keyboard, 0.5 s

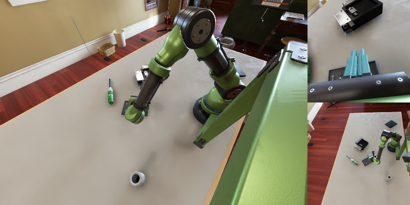R -64 473 389, 3 54 84, 99 9 -9, 5. Camera 537, 0 81 59, 100 0 0

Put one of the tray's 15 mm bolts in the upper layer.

> d11 r20 w49 k16 e4 j9 x5
